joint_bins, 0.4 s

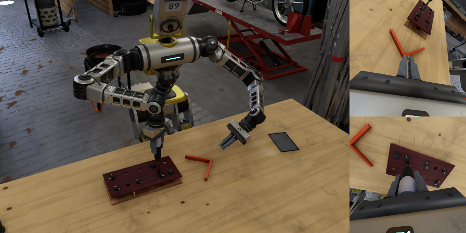R joints 95 51 -100 104 -88 84 24, 442 -220 947, -1 1 -100, 50 -87 -1, 34. L joints 37 47 -54 91 -70 58 -57, 435 107 845, -1 -83 -56, -95 -17 26, 6. Torso joints 418. Base. Camera 1428 -606 1794, -76 36 -55, 42 91 0

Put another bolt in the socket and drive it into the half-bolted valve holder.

129 127 129 126 129 129 127 57 120 79 133 104 145 112 69 4 126 128 128 128
